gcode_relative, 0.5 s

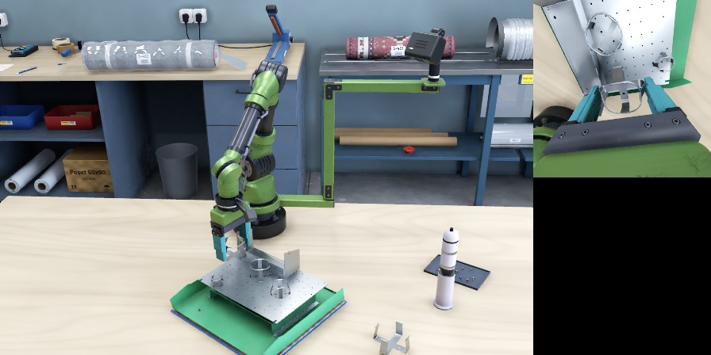R 337 -17 130, -1 1 -100, 82 -58 -1, 76. Camera 1553 246 907, -90 -13 -42, -12 99 -4

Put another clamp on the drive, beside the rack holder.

G91 G1 X0.1 Y0.3 Z-23.2 A0.0 B0.0 C0.0 S65.8
